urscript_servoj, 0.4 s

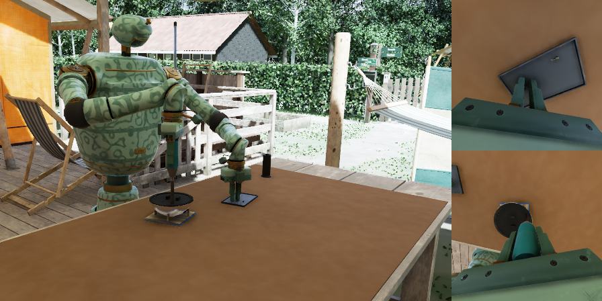R joints 78 33 -63 90 122 -132 68, 531 -192 221, 0 0 -100, 51 -86 0, 37. L joints 61 17 -67 64 86 -101 -134, 548 131 15, 0 0 -100, 46 89 0, 11. Torso joints 323. Base. Camera 1463 -1126 522, -60 78 -20, 79 61 3
servoj([1.3604, 0.5819, -1.1073, 1.5714, 2.1226, -2.3064, 1.1915]) # right
rq_move(168) # right
servoj([1.0651, 0.2898, -1.1611, 1.1209, 1.4939, -1.7703, -2.3389]) # left
rq_move(229) # left
set_torso([0.323])
set_base([0.000, 0.000, 0.0000])

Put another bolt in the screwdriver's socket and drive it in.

servoj([1.3582, 0.5822, -1.1050, 1.5706, 2.1221, -2.3042, 1.1887]) # right
rq_move(191) # right
servoj([1.0918, 0.2316, -1.1544, 1.0152, 1.4837, -1.7494, -2.3897]) # left
